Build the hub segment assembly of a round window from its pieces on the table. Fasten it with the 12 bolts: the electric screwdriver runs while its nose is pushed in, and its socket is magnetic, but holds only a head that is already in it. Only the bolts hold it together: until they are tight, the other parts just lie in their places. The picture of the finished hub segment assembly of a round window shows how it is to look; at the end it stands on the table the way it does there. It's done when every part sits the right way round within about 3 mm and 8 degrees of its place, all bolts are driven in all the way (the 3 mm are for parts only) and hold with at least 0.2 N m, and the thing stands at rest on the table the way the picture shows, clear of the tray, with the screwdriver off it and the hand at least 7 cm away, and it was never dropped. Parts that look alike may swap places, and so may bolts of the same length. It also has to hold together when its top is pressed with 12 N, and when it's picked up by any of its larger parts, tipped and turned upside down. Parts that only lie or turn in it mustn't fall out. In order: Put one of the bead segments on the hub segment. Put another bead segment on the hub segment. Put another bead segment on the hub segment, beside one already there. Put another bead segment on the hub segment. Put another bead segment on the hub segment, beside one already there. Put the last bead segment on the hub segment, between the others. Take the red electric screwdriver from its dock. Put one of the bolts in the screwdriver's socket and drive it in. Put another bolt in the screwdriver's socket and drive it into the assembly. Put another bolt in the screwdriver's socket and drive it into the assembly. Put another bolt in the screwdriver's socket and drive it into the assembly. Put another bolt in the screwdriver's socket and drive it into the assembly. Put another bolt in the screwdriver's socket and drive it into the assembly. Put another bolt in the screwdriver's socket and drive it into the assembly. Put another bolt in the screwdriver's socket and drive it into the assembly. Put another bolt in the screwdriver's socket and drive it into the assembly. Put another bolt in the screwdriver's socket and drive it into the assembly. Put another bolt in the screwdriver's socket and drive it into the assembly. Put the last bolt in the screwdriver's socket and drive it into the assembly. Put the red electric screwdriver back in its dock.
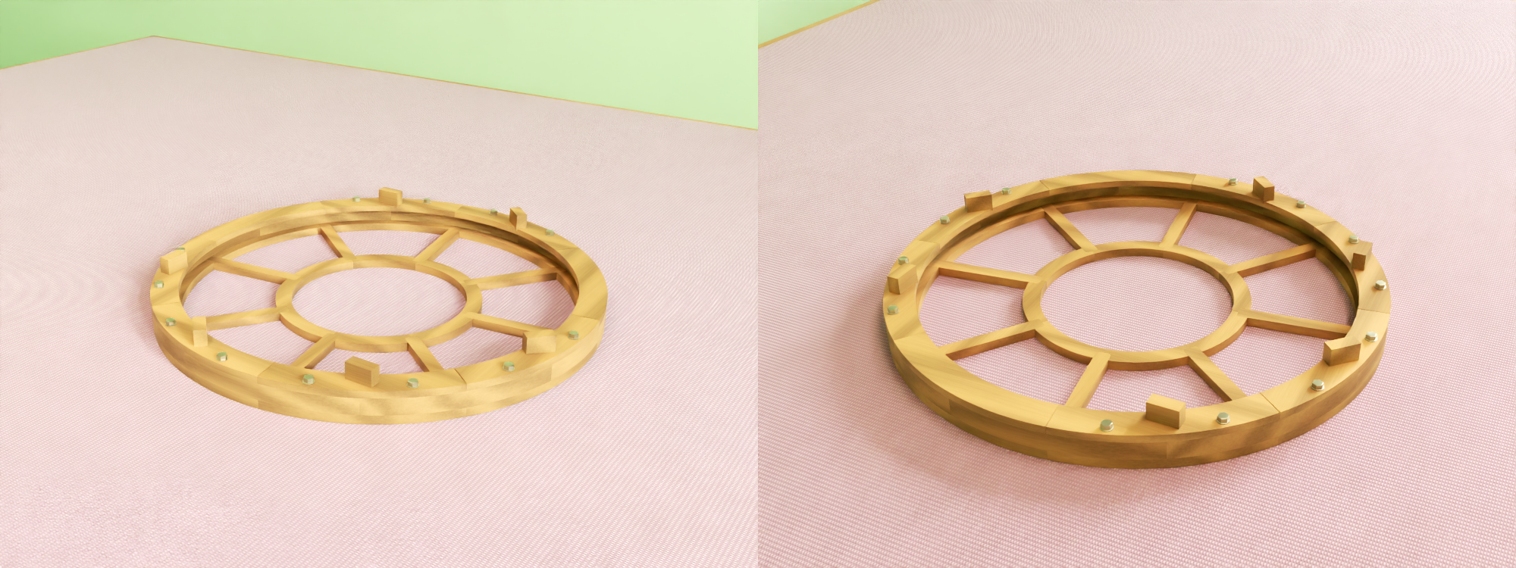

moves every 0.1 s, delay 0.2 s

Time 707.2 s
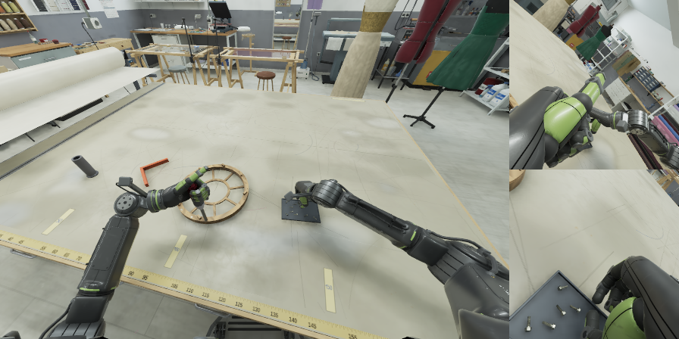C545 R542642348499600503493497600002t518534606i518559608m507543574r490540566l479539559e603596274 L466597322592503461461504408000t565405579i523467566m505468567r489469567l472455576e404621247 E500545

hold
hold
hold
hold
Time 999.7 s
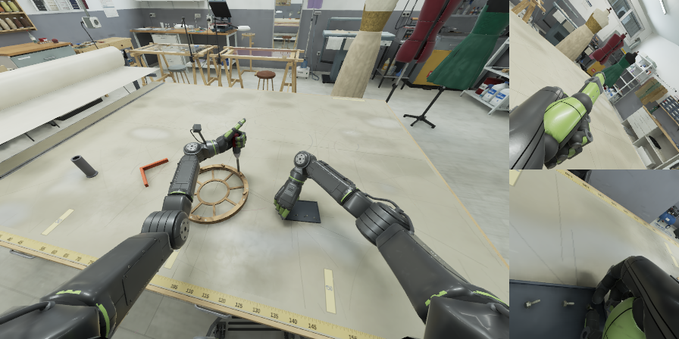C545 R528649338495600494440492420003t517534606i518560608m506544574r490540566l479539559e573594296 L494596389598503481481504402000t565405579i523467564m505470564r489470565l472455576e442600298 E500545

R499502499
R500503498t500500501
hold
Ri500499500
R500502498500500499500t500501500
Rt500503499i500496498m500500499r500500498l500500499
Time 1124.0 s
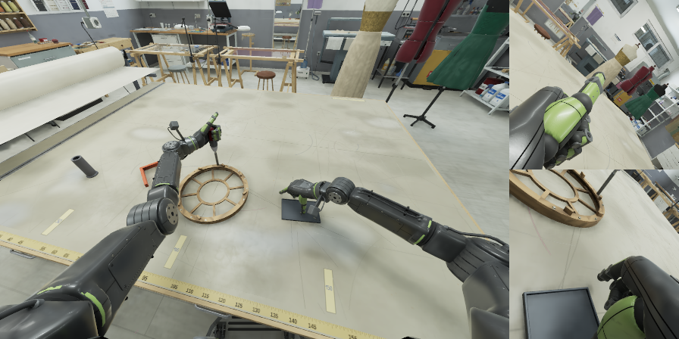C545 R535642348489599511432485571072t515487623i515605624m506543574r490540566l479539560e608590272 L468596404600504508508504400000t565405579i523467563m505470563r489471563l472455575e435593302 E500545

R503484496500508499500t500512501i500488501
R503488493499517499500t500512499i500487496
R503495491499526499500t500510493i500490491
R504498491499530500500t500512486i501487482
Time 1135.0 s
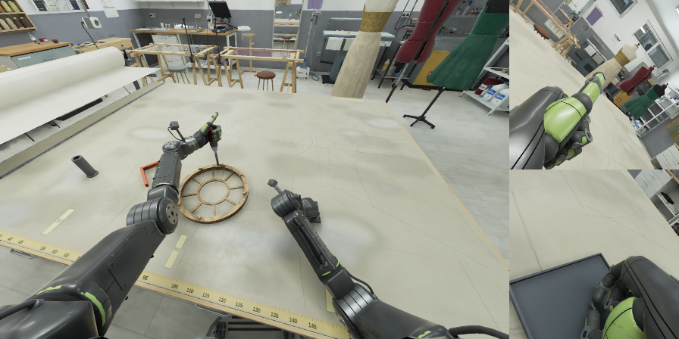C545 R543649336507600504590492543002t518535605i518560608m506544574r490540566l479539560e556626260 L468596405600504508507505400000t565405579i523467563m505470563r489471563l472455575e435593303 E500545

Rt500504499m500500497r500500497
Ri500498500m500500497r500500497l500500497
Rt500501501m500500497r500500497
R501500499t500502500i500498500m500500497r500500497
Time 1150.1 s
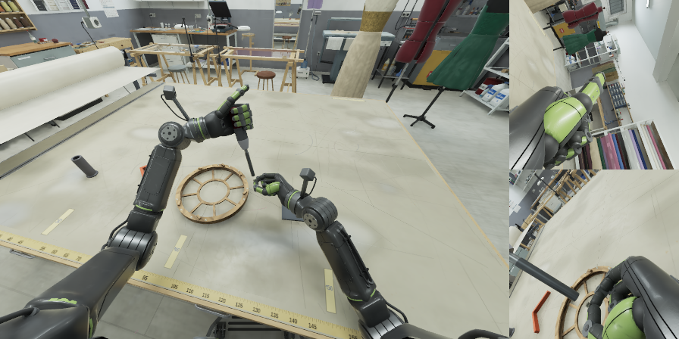C545 R496603339405521522527524593000t518541605i519553607m507545563r490543556l478542551e568628249 L498547351586466462455484412000t565405579i523467563m505470562r489471563l471456575e422605290 E500545

R500492501
R500492501
R500493500
R499495500
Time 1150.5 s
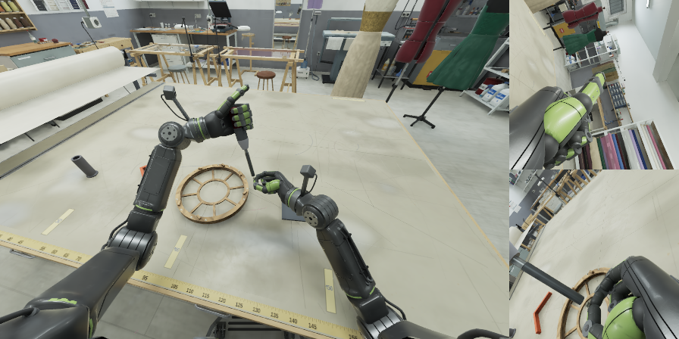C545 R496601339405521522527524593000t518541605i519553607m507545563r490543556l478542551e567627250 L498547351586466462455484412000t565405579i523467563m505470562r489471563l471456575e422605290 E500545

R499496499
hold
R501499498
R502499499
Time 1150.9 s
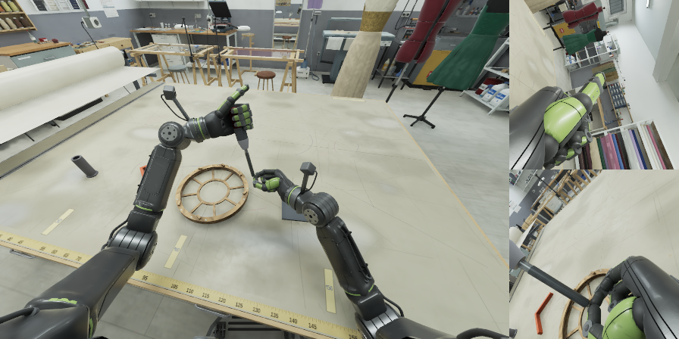C545 R496599339405521522527524593000t518541605i519553607m507545563r490543556l478542551e567627252 L498547351586466462455484412000t565405579i523467563m505470562r489471563l471456575e422605290 E500545

hold
R500499501
hold
R498499499
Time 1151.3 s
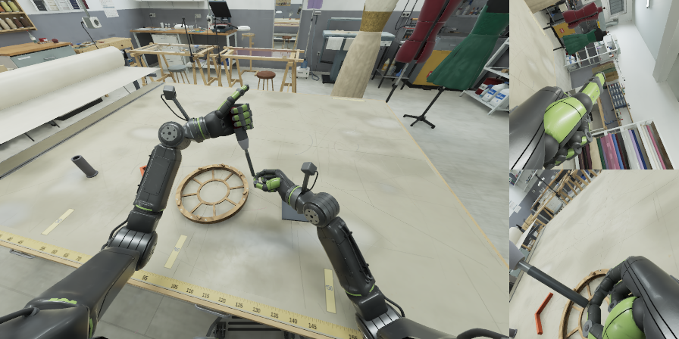C545 R496599340405521522527524593000t518541605i519553607m507545563r490543556l478542551e567627251 L498547351586466463455484412000t565405579i523467563m505470562r489471563l471455575e422605290 E500545

hold
R500498498i501496498
hold
R500498499
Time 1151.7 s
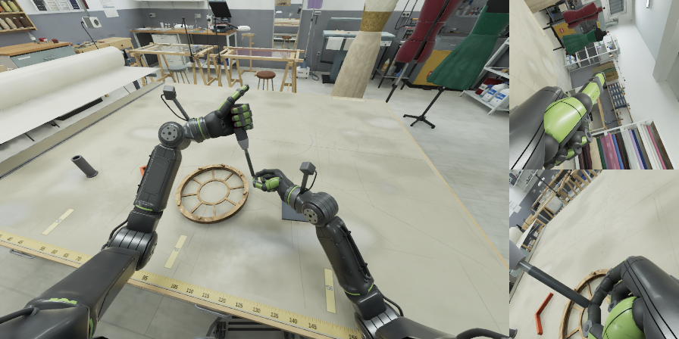C545 R496599340405521522527524593000t518541605i519553607m507545563r490543556l478542551e566627252 L498547351586466462455484412000t565405579i523467563m505470562r489471563l471456575e422606290 E500545

R500498500
hold
hold
hold
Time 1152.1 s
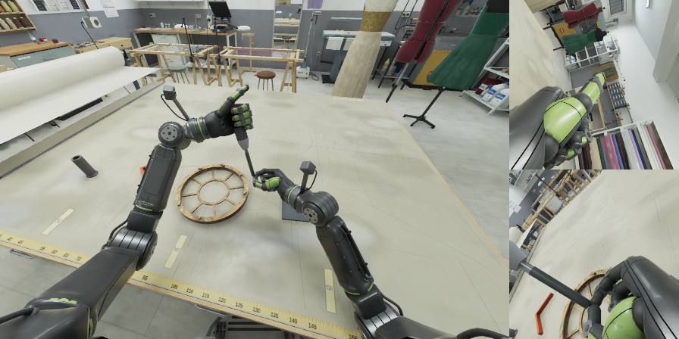C545 R496599340405521522527524593000t518541605i519553607m507545563r490543556l478542551e566627252 L498547351586466463455484412000t565405579i523467563m505470562r489471563l471455575e422606290 E500545

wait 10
Rt500504498i500497499
Rt500501499i500499499
Rt500499500i500501500
Rt500496500i500504500
Rt500494500i500505500
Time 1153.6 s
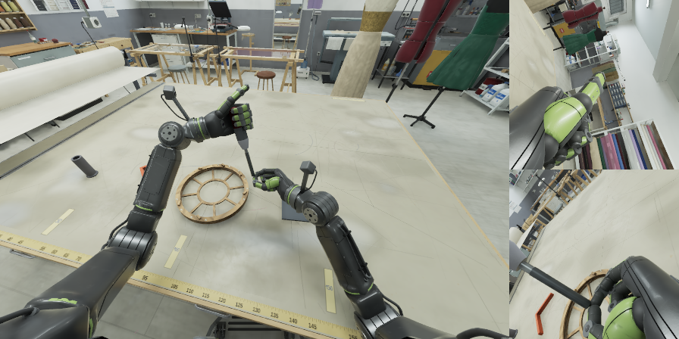C545 R496599340405521522527524593000t518541605i519553607m507545563r490543556l478542551e566627252 L498547351586466462455484412000t565405579i523467563m505470562r489471563l471455575e422605290 E500545

hold
Ri499503500m500499504r500498502l500499501
Rt500498501i499502501m500498507r501497504l501498505
R502500498i499502501m500499508r500498506l500499504
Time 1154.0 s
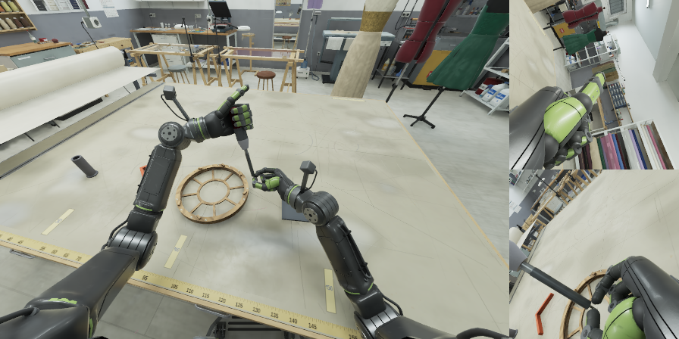C545 R496599340405521522527524593002t518535605i519559607m507545563r490542556l478541551e566627252 L498547351586466462455484412000t565405579i523467563m505470562r489471563l471455575e422606290 E500545

R508500496m500500506l500499503
R515500495m500500502r500500503l500500502
R517501494m500500502r500500502
R515502493m499500502r500500502l501500502
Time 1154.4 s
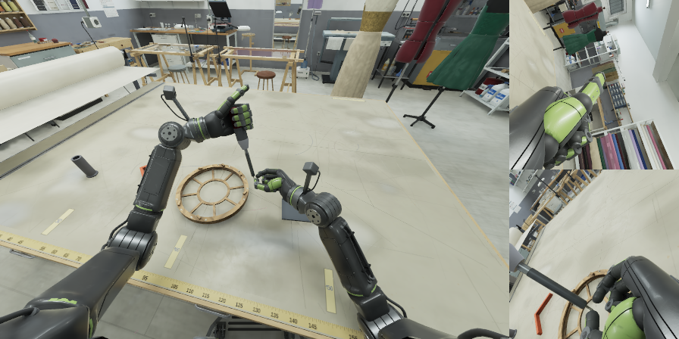C545 R498599339405521522527524593003t518534606i518560608m507543571r490540562l478540555e568627251 L498547351586466462455484412000t565405579i523467563m505470562r489471563l471455575e422606290 E500545

R509501495r500500502
Rm500500502r500500502l500500502
Rr500500502l500500502
hold
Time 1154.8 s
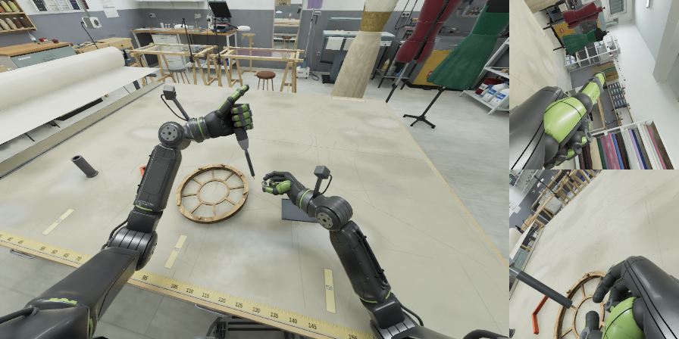C545 R503600337405521522527524593003t518534606i518561608m506543573r490540564l479540557e573626248 L498547351586466462455484412000t565405579i523467563m505470562r489471563l471455575e421606290 E500545

hold
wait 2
Rl500499501
hold
hold
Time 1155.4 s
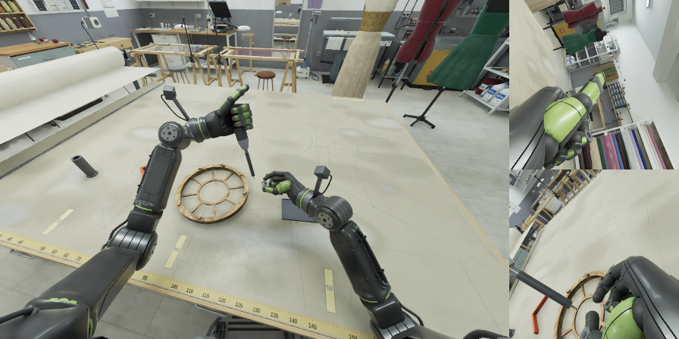C545 R503600337405521522527524593003t518534606i518561608m507543574r490540566l478539560e573626248 L498547351586466462455484412000t565405579i523467563m505470562r489471563l471455575e422605290 E500545

hold
hold
hold
hold
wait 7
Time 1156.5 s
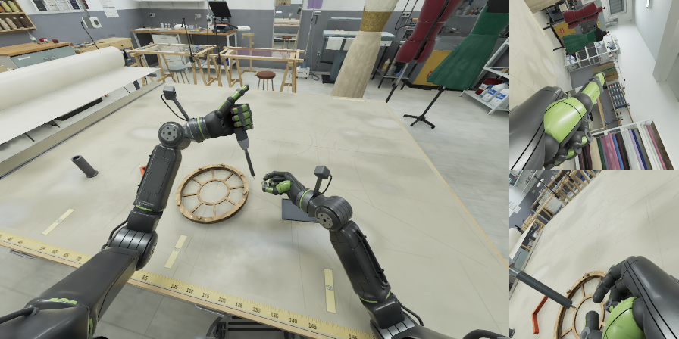C545 R503600337405521522527524593003t518534606i518561608m507543574r490540566l478539560e573626248 L498547351586466462455484412000t565405579i523467563m505470562r489471563l471455575e422605290 E500545

hold
hold
hold
hold
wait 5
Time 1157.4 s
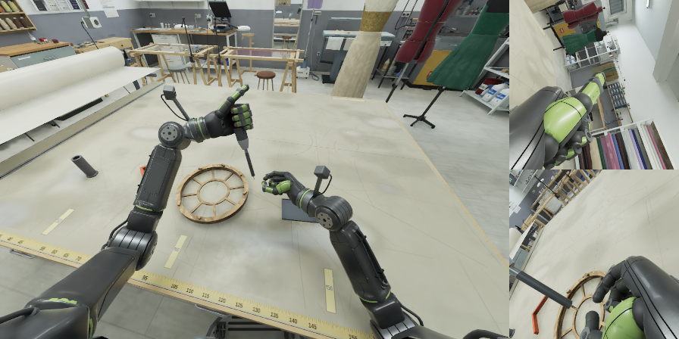C545 R503600337405521522527524593003t518534606i518561608m507543574r490540566l478539560e573626248 L498547351586466462455484412000t565405579i523467563m505470562r489471563l471455575e422605290 E500545

hold
hold
hold
hold
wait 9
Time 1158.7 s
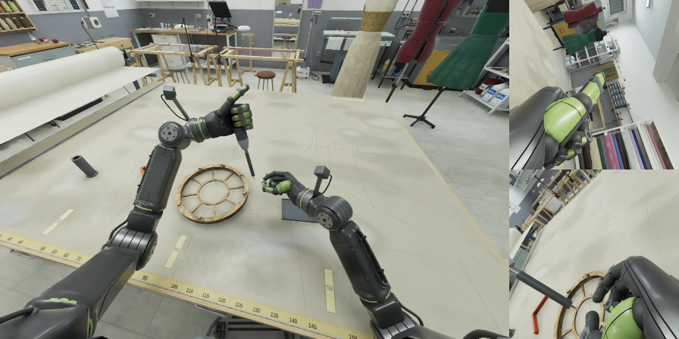C545 R503600337405521522527524593003t518534606i518561608m507543574r490540566l478539560e573626248 L498547351586466462455484412000t565405579i523467563m505470562r489471563l471455575e422605290 E500545

hold
hold
hold
hold
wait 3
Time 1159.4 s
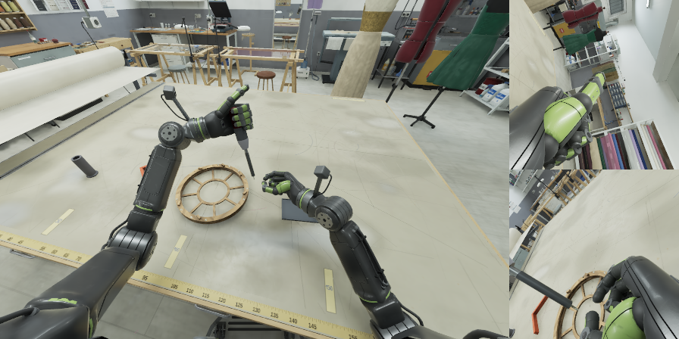C545 R503600337405521522527524593003t518534606i518561608m507543574r490540566l478539560e573626248 L498547351586466462455484412000t565405579i523467563m505470562r489471563l471455575e422605290 E500545

hold
hold
hold
hold
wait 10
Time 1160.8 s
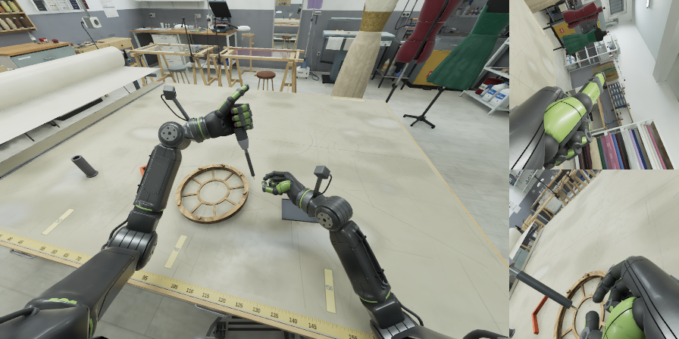C545 R503600337405521522527524593003t518534606i518561608m507543574r490540566l478539560e573626248 L498547351586466462455484412000t565405579i523467563m505470562r489471563l471455575e422605290 E500545

hold
hold
hold
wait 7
R502500499500500499500i500499500 L499499500
